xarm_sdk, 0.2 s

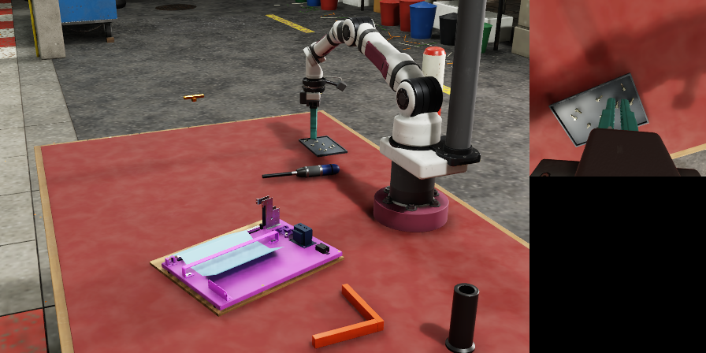R 6 -545 790, 0 1 -100, -48 -88 -1, 8. Camera 795 1218 1456, -31 -87 -38, -94 34 -2
arm.set_servo_cartesian([6.2, -544.6, 789.9, -179.6, 0.1, -28.6])
arm.set_gripper_position(86)

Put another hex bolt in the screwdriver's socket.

arm.set_servo_cartesian([6.2, -544.5, 788.4, -179.8, 0.0, -28.7])
arm.set_gripper_position(96)
